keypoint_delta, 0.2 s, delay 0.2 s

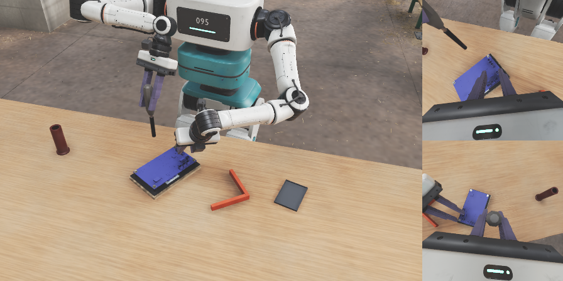R -204 667 989, -25 89 -38, -83 0 56, 30. L -76 797 916, -28 82 50, 94 14 30, 35. Base. Camera 893, 1 64 77, 100 -1 0

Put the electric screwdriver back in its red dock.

R406482500463501524516500494 L572444504520538413517528455 B500500500
